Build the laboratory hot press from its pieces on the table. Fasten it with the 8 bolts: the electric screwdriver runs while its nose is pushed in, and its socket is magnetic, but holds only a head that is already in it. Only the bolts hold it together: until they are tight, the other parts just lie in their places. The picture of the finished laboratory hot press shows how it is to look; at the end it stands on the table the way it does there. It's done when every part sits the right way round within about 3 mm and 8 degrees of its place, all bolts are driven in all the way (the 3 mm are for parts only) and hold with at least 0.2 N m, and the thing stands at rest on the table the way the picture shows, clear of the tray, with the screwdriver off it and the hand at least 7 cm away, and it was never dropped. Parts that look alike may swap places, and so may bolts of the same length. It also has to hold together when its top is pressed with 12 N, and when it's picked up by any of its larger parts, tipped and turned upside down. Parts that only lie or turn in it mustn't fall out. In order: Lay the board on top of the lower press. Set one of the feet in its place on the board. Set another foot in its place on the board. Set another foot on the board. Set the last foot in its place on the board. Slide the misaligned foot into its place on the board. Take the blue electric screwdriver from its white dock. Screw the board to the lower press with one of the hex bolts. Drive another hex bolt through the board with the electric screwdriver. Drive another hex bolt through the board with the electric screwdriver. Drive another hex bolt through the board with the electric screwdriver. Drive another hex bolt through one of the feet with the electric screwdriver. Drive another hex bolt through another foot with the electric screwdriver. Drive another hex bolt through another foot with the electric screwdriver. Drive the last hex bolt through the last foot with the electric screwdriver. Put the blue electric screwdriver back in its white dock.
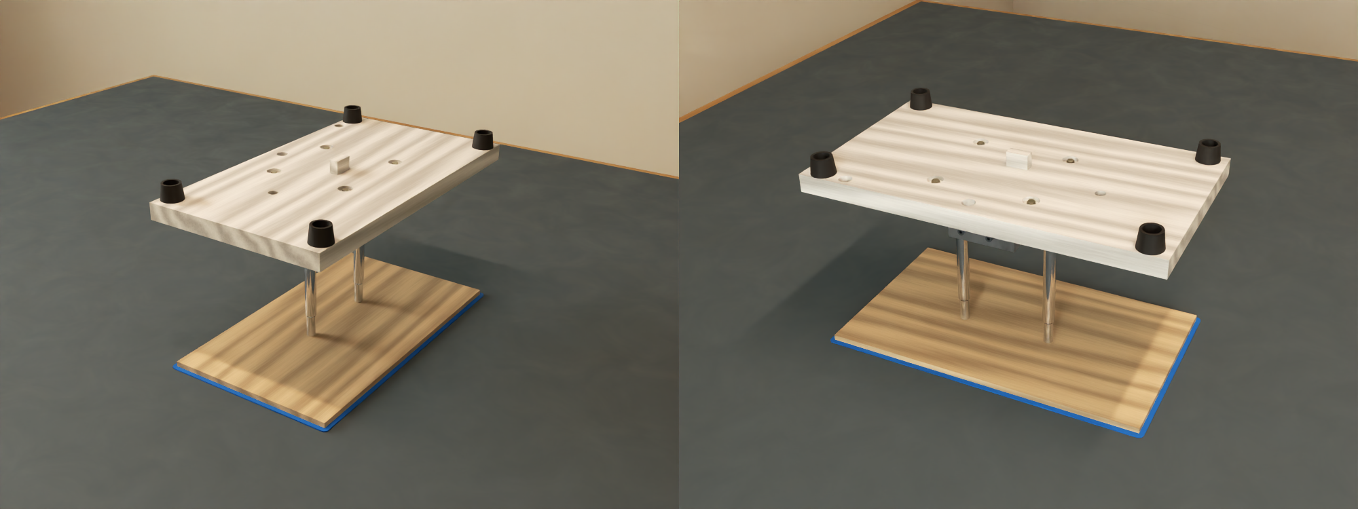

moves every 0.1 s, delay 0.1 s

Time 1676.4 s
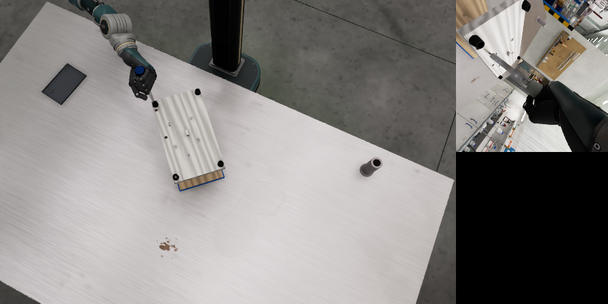C572 R437745369481511402598512483000t535564602i520538567m505537567r491533562l478532559e372752481

Rm500508493
hold
hold
Rl500508489
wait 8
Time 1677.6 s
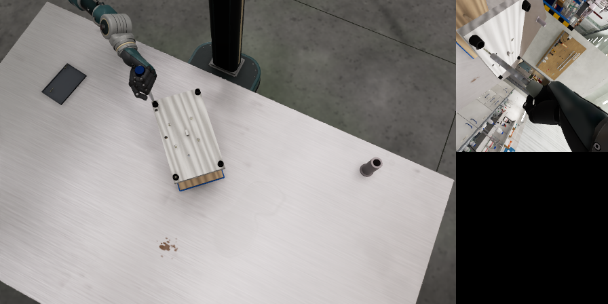C572 R437745369481511402598512483000t535564602i520538567m506537567r491533562l478532559e372752481

Rr498509495
hold
hold
hold
hold
Rr499509495
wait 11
R503501501l501508489
R504502502500500501500
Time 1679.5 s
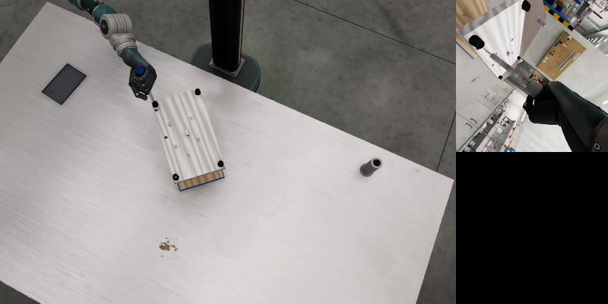C572 R437745369481511402598512483000t535564602i520538567m505537567r490533562l478532559e373752481

R504503502
R503504502
R502504501
R501503500r499510495
